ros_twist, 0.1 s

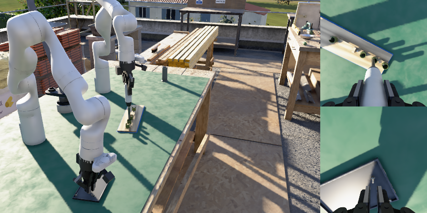R 498 -570 46, -17 5 -98, -31 -95 0, 10. L 422 -61 204, 1 0 -100, 67 -75 1, 32. Camera 958 -1223 702, -28 86 -42, 95 31 1

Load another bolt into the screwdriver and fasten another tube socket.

right_twist: {linear: {x: 0.000, y: 0.000, z: 0.000}, angular: {x: 0.00, y: 0.00, z: 0.00}}
right_gripper: {position: 0.010}
left_twist: {linear: {x: 0.000, y: 0.000, z: 0.000}, angular: {x: 0.00, y: 0.00, z: 0.00}}
left_gripper: {position: 0.000}
